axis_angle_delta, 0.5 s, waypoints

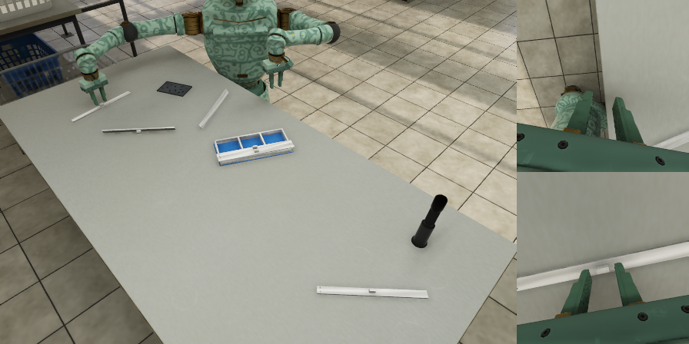R 506 -670 32, 0 0 -100, 74 -67 0, 34. L 551 150 113, 0 0 -100, 37 -93 0, 30. Base. Camera 1985 9 965, -72 3 -70, 5 100 -1

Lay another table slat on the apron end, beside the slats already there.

right position: 0.0 0.0 -1.3
left position: 0.0 0.0 0.0
